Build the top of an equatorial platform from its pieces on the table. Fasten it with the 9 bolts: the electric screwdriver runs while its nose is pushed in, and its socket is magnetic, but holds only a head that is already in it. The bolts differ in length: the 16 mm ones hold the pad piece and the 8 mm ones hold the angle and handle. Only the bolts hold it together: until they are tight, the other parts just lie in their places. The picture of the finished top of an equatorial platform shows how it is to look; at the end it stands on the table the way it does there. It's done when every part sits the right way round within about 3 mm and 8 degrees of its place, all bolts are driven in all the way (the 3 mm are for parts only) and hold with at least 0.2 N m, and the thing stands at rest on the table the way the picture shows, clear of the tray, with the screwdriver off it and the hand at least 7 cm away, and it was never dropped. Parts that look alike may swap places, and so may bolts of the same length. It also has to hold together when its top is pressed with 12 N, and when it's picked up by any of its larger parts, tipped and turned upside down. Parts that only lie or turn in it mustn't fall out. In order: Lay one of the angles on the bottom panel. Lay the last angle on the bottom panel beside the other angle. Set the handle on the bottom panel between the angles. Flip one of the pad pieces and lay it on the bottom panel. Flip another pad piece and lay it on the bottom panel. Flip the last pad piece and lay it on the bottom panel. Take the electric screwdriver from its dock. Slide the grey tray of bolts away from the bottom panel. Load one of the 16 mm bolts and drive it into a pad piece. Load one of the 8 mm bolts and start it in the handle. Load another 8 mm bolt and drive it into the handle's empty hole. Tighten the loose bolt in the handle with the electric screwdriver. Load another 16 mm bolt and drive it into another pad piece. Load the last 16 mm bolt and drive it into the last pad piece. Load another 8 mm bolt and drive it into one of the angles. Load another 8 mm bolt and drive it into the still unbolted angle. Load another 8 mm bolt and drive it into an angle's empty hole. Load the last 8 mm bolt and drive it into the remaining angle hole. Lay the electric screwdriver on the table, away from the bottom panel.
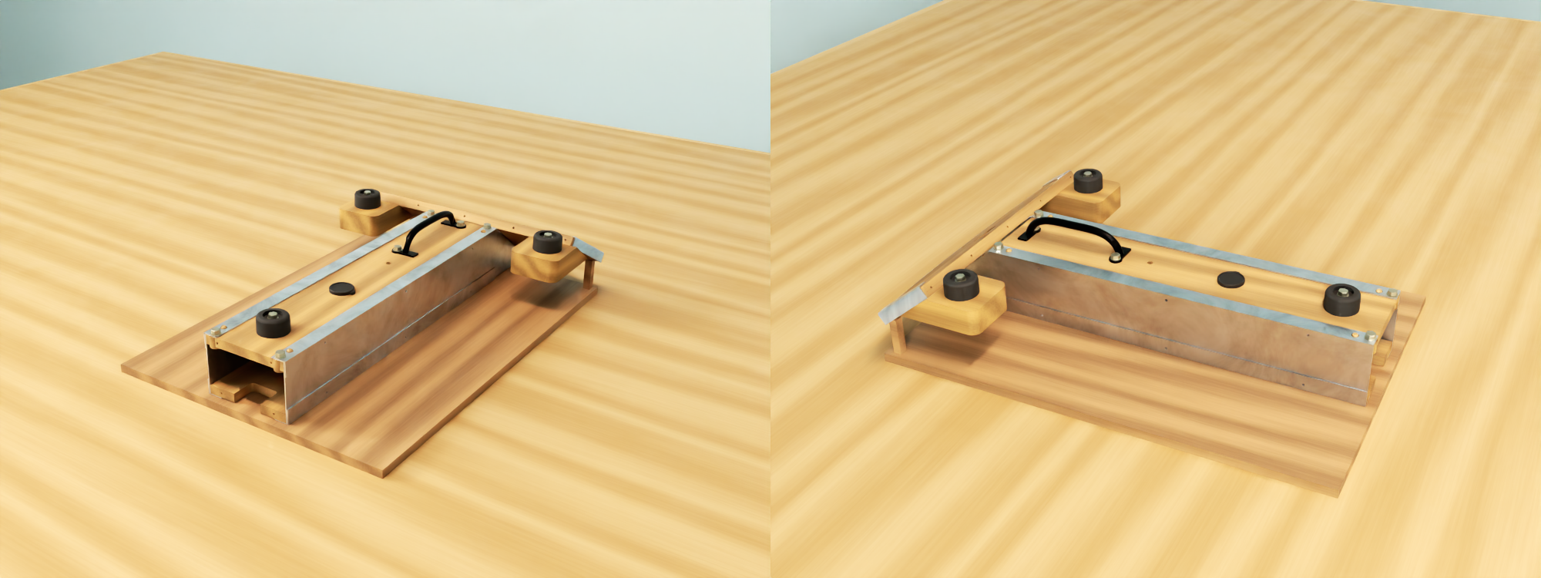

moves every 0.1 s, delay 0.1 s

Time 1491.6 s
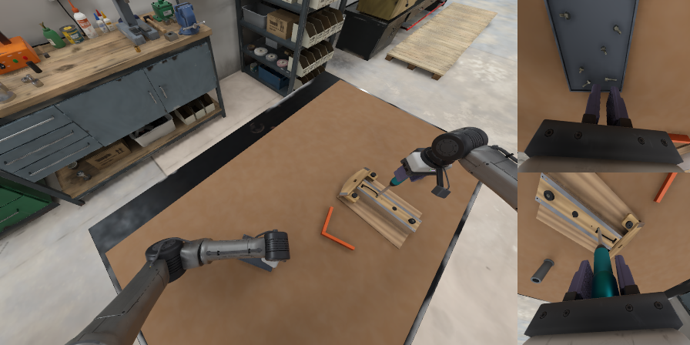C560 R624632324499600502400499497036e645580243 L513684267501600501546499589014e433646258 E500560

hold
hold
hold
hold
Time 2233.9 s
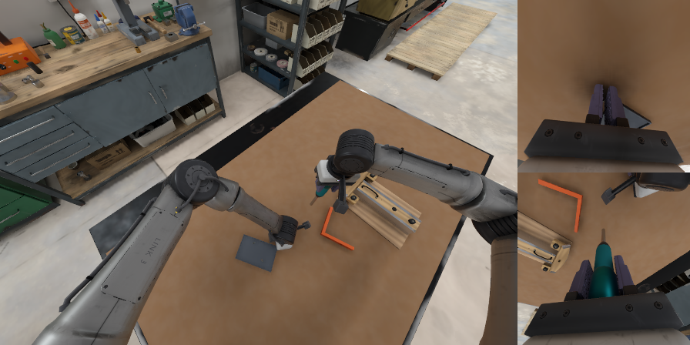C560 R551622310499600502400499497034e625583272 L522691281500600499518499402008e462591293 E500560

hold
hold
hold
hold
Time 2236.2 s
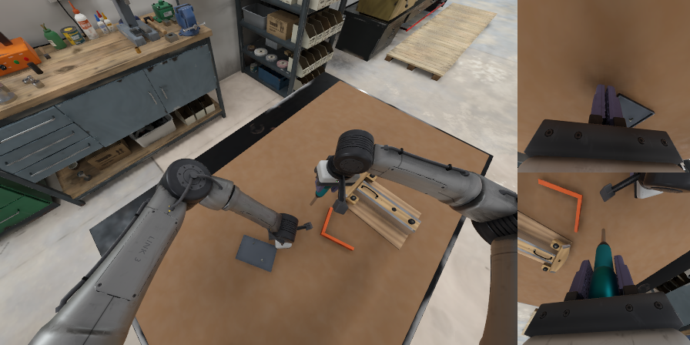C560 R551620308499600502400499499034e625581269 L522685281500600499503499400003e458589293 E500560

L498498503500525500500
L498499504500528500500
L498500504500530500500e498499501
L497500505500530500500e493505500
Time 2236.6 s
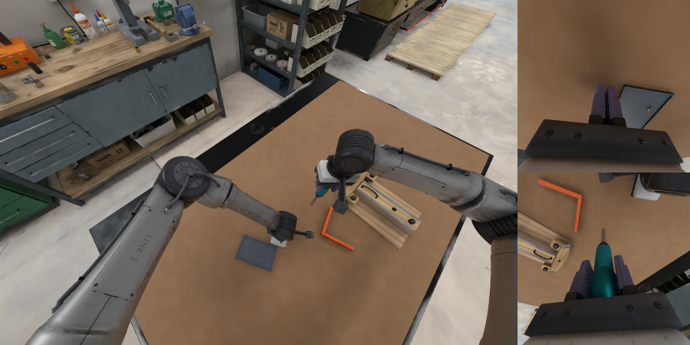C560 R551623310499600502400499497034e625583272 L521686283500600499465499406003e456591294 E500560

L496500505500529500500
L496500505500529500500
L498500505500528500500
L498499505500528500500
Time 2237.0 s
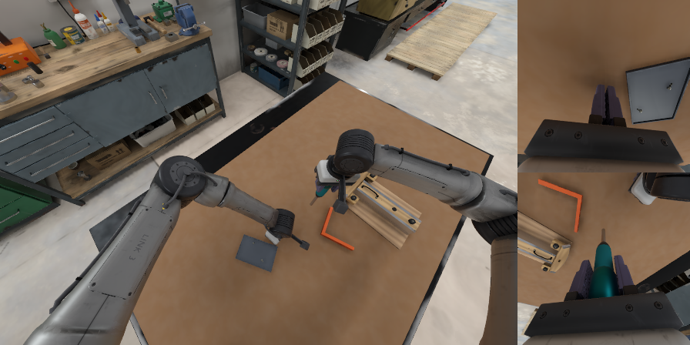C560 R551623310499600502400499497034e625583272 L520686285499600499428499431003e455590294 E500560

L497499505500528500500e496499501
L496500504500529500500e491506500
L495502503500529500500
L496504504500525500500
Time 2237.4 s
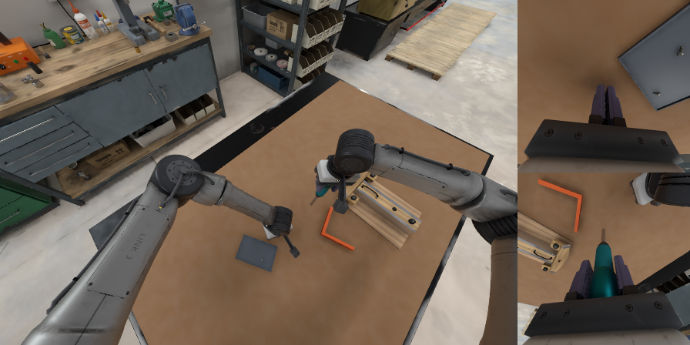C560 R551622310499600502400499497034e625583272 L518686286499600500405499468003e453590295 E500560

L498505505500520500500
L499506503500515500500
L499508502500510500500e497509498
L499508500500505500500e495514497
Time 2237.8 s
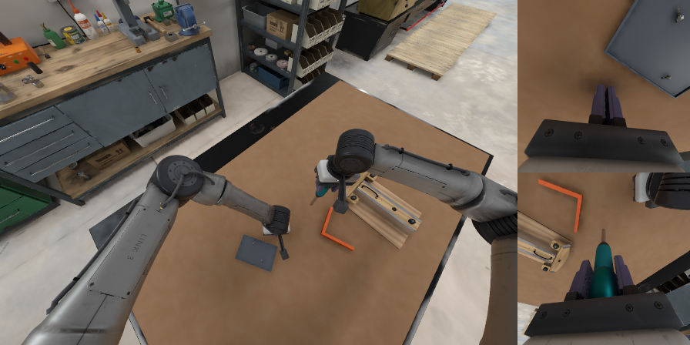C560 R551622310499600502400499497034e625583272 L517688288499600500400499496003e453590294 E500560

L500507500
L501504500e498508498
L501503500
hold
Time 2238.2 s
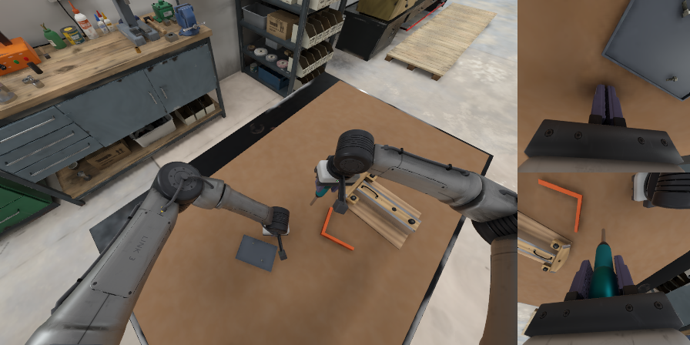C560 R551620308499600502400499499034e625581269 L517689286499600500400499500003e452593293 E500560

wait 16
L500500500500500500507
hold
hold
hold
hold
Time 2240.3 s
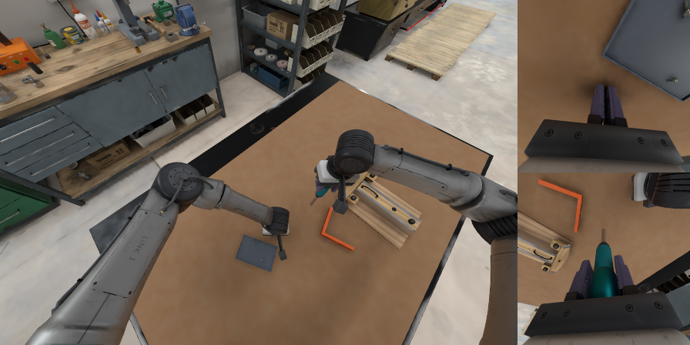C560 R551620308499600502400499499034e625581269 L517689286499600500400499500009e452593293 E500560

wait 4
L500499500
L500498500500498500506
L499496501500493500500
L498495502500485500500
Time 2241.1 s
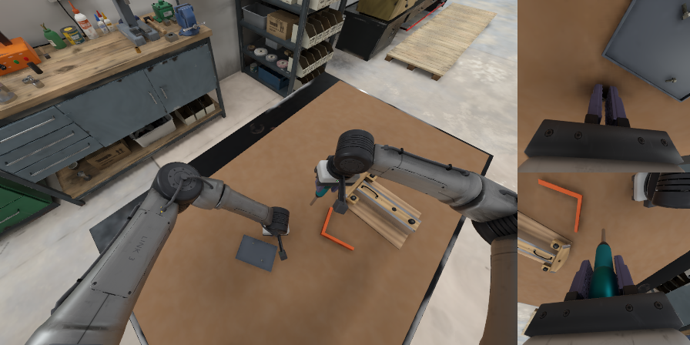C560 R551620308499600502400499499034e625581269 L517688286499600500400499497009e451593293 E500560

L497496502500476500500
L496498502500468500500
L495499503500465500500
L496499503500464500500
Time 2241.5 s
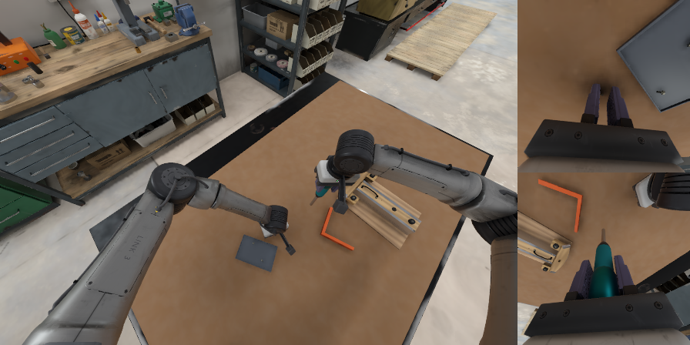C560 R551620308499600502400499499034e625581269 L516687288499600500409499458015e448594293 E500560

L495500503500463500500
L495500503500464500500
L494500502500464500500
L495500502500464500500e491505499
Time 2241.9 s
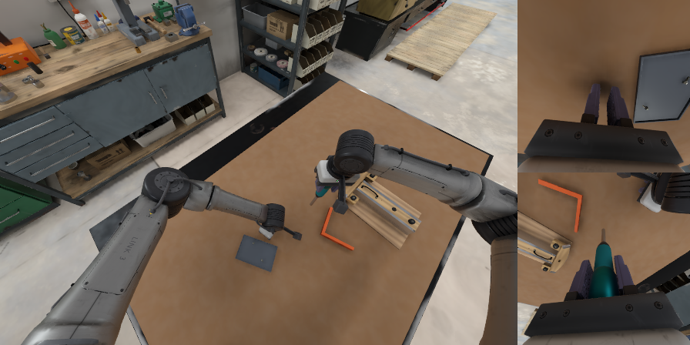C560 R551620308499600502400499499034e625581269 L513686289499600499445499416015e443598292 E500560

L495499503500465500500
L496499503500469500500
L497500503500477500500
L498500502500486500500
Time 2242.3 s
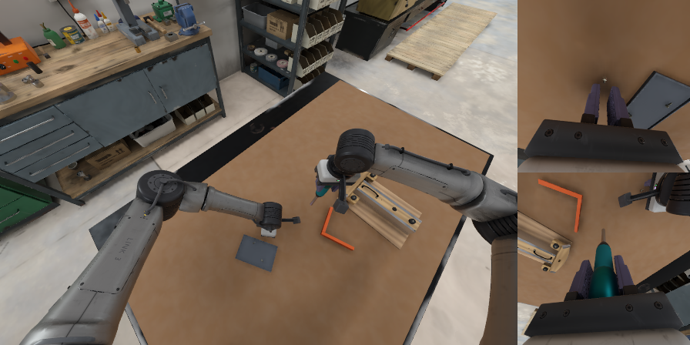C560 R551622310499600502400499497034e625583272 L511688292500600499493499400015e439602291 E500560

hold
hold
L501500500500500500500
hold
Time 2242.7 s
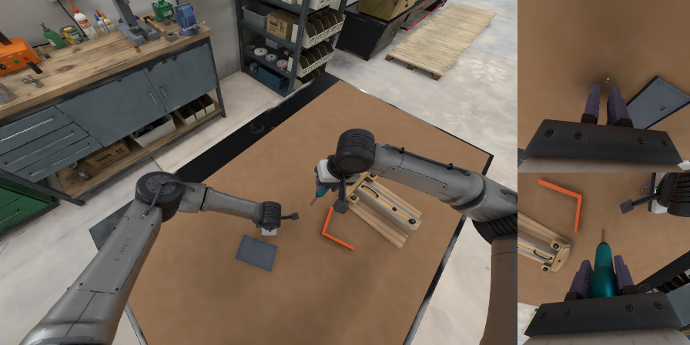C560 R551622310499600502400499497034e625583272 L511688292500600499501499400015e438603291 E500560

hold
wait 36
L500501500500500500497
L500502500
L500504499500501500500
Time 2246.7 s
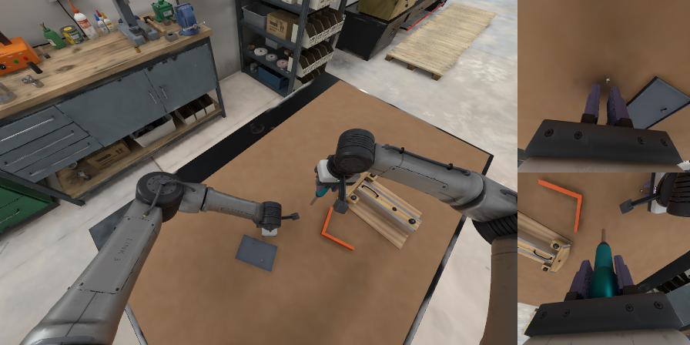C560 R551622310499600502400499497034e625583272 L511689292500600499502499400015e438604291 E500560

L501505499
L501507500500501500497
L501507500
L500506500
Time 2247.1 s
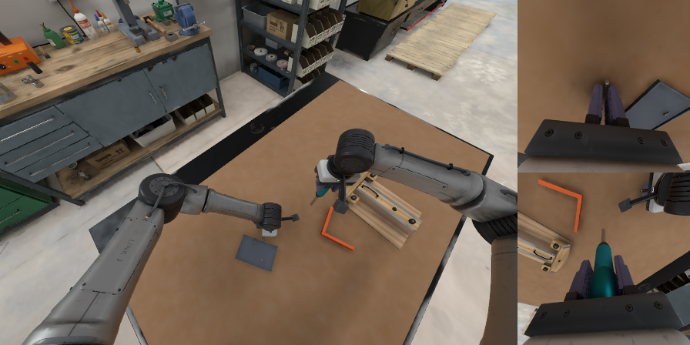C560 R551622310499600502400499497034e625583272 L511691292500600499500499400009e439605290 E500560

L500504500
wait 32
L500502500500500500492
hold
hold
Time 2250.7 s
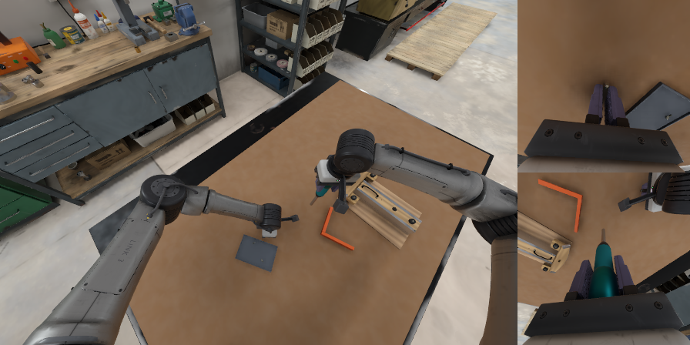C560 R551622310499600502400499497034e625583272 L511692292500600499500499400009e439606290 E500560

hold
hold
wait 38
L500500499
L500498499
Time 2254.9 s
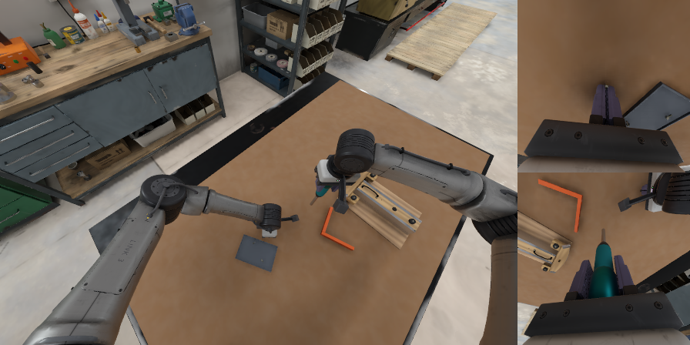C560 R551622310499600502400499497034e625583272 L511692292500600499500499400002e439606290 E500560

L500494500500500499500
L500490502500500497500
L499489502500500493500
L499488500500500488500
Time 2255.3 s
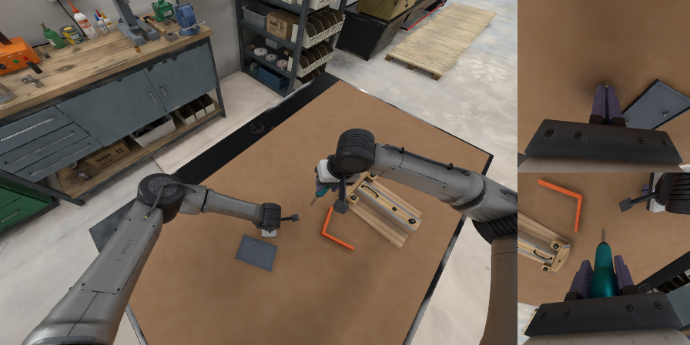C560 R551622310499600502400499497034e625583272 L511690292502600499500499400002e438605291 E500560

L500489500500500482500
L500491499500500478500
R498499499 L500493499499500475500
R495498498 L500494499499500473500e460511484
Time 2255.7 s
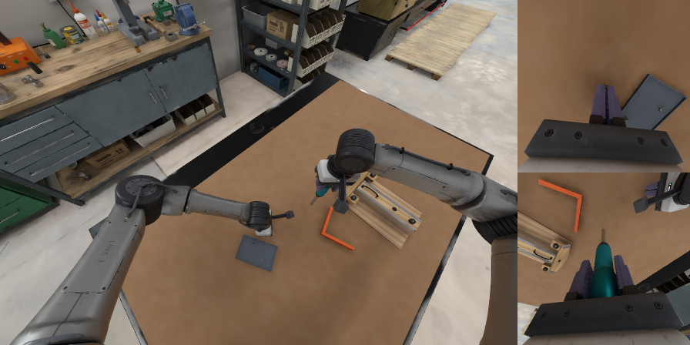C560 R551622310499600502400499497034e625583272 L511685292527596499500499400002e424605288 E500560

R488497496 L500494500500499472500
R481496493 L500493500500499472500
R478495490 L499493500500500475500
R478494490 L498494501500500479500e487496496
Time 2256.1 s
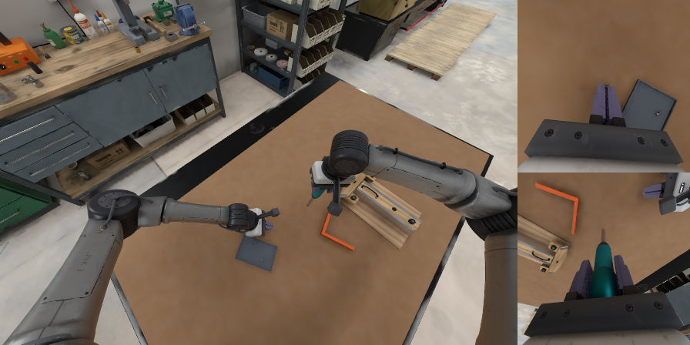C560 R546622308499600502400499497034e622583275 L511682292563577499500499400002e408611280 E500560

R479494490 L500494500499500481500e502478512
R475494489 L501494502500500482500e521461527
R468494486 L500493504501499481500
R464495484e472498519 L500491503500500480500
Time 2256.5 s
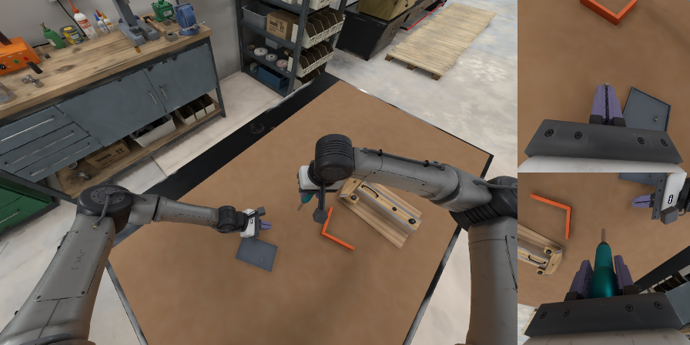C560 R536619302499600502400499497034e615583280 L510679292584555500500499400002e409602285 E500560

R463496483 L504490498499501482500e503506498
R467498485 L508490498499500486500
R474504488 L510493499500499491500e496515494
R482509492 L509494501500500495500
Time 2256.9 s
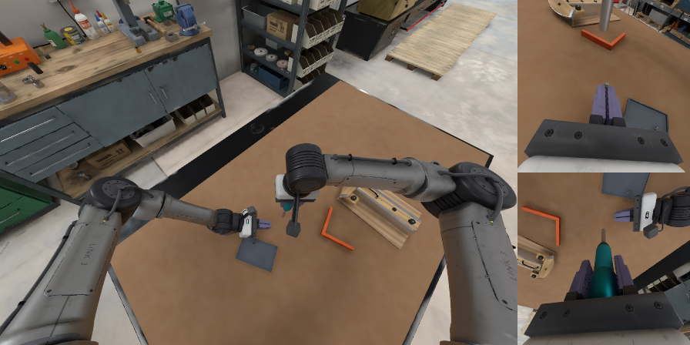C560 R521616294499600502400499499034e602581285 L512673291595531498499499400002e412600286 E500560

R491511495 L507497500
R496511498 L505498501
R499510499
R500507500
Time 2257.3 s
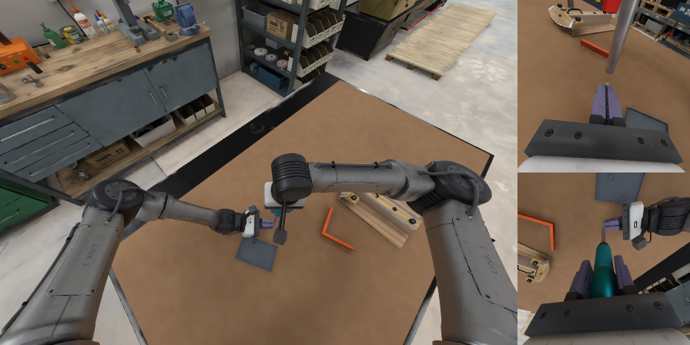C560 R515622293499600502400499497034e597587290 L515673292596527500500499400002e413604286 E500560

L500499500
hold
hold
R500499500
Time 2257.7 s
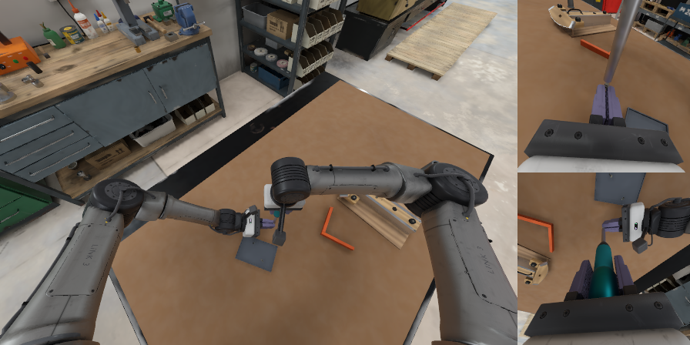C560 R515624293499600502400499497034e597588289 L515673292596527500500499400002e413603286 E500560

hold
hold
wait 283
R500500500
R501502500
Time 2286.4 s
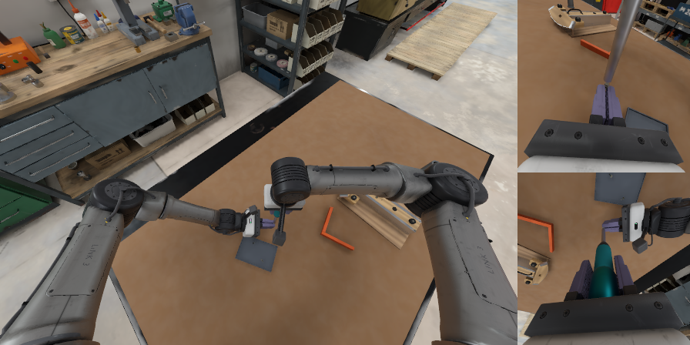C560 R515624292499600502400499497034e597588289 L515673292596527500500499400002e413603286 E500560

R501503499
R501504499
R501503500
R500502500
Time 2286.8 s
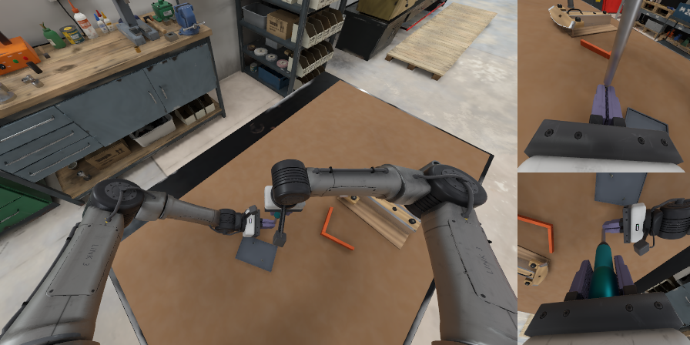C560 R515626292499600502400499497034e598589289 L515673292596527500500499400002e413603286 E500560

R500501500
hold
hold
L500499500500500499500
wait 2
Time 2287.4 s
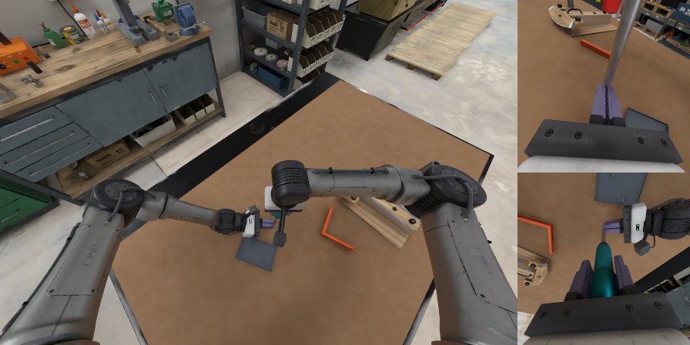C560 R515627292499600502400499497034e598589289 L515673292596527500500499400002e413604286 E500560

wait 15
R500499500
R499498500
hold
R498499501
L500500500
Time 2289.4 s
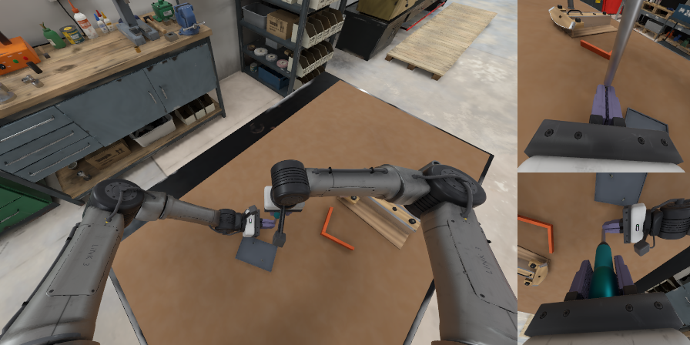C560 R515626292499600502400499497034e597589289 L515673292596527500500499400002e413604286 E500560

hold
R500500500
R500501500
hold
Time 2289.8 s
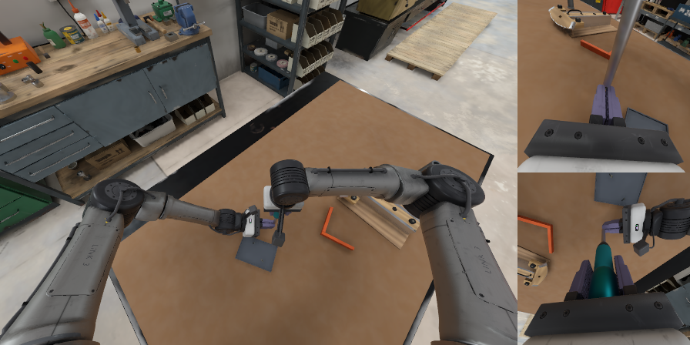C560 R515627292499600501400499497034e597589289 L515673292596527500500499400002e412604286 E500560

R500501501
hold
hold
R500500500
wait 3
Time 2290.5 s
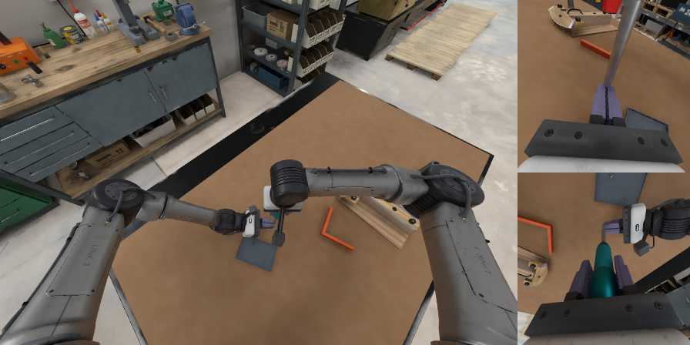C560 R515627292499600501400499497034e597589289 L515673292596527500500499400002e413604286 E500560

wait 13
R500502500
R500504500
R500506500
R500506500
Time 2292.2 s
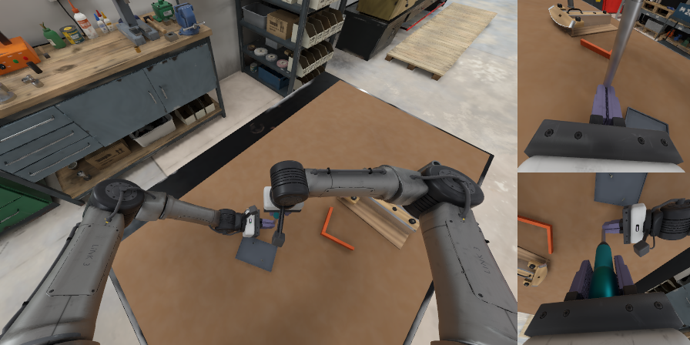C560 R515627292499600501400499497034e597589289 L515673292596527500500499400001e413604286 E500560

R500505500
hold
hold
hold
